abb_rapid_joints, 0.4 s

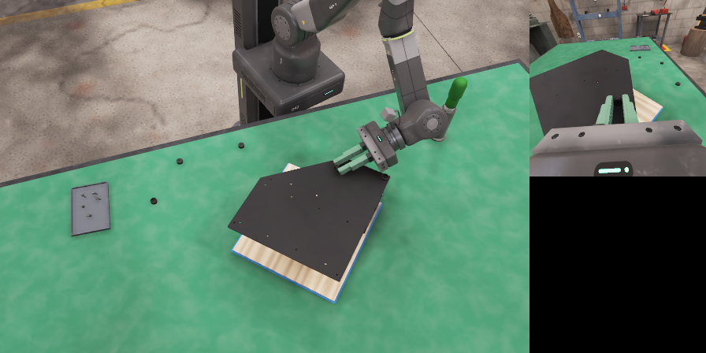R joints -6 48 97 -62 81 -33, 514 -182 142, -21 -90 -39, -98 22 1, 16. Torso joints 380. Camera 996 -699 1057, -49 31 -81, 53 85 0
MoveAbsJ [-5.5,48.2,97.3,-61.7,80.7,-33.1], vmax, fine, tool0;
g_MoveTo 16.4;
Set_torso [380.0];

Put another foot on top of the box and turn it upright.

g_MoveTo 28.4;
